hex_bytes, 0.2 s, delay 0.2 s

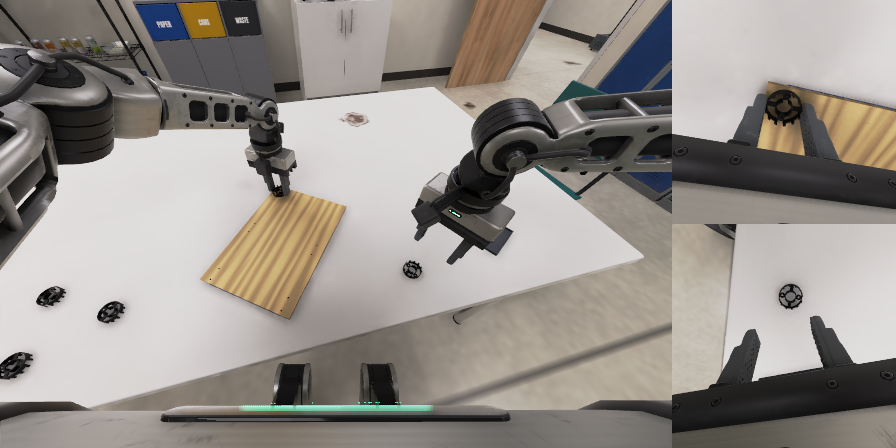R 180 338 217, 0 100 1, -69 -1 73, 56. L -158 428 459, -1 100 -1, 93 0 -37, 37. Base. Head 0 52. Camera 451, 0 79 62, 100 0 0

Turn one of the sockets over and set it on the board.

8008008008008008007D18008008008008008007CB800800800800800
